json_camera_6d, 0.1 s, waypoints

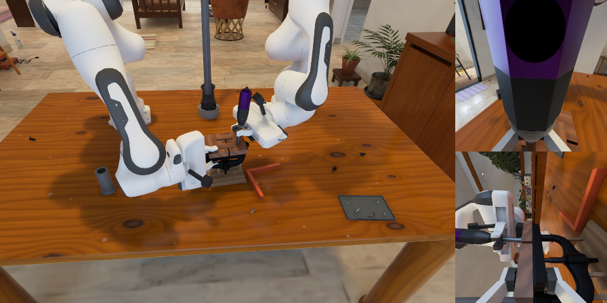R -43 13 836, 88 -29 37, -1 77 63, 34. L 31 -66 824, -88 31 -35, -47 -60 65, 11. Camera 669, 1 -78 -63
{"right": {"position": [-0.043, 0.013, 0.836], "rotation": [0.467, 0.564, -0.681, -0.012, 0.774, 0.633], "gripper": 0.034}, "left": {"position": [0.031, -0.066, 0.824], "rotation": [0.004, -0.738, -0.675, -0.468, -0.598, 0.651], "gripper": 0.011}}

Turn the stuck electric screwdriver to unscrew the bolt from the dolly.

{"right": {"position": [-0.044, 0.013, 0.836], "rotation": [0.464, 0.562, -0.685, -0.007, 0.776, 0.631], "gripper": 0.000}, "left": {"position": [0.033, -0.068, 0.826], "rotation": [0.000, -0.729, -0.685, -0.469, -0.605, 0.644], "gripper": 0.030}}
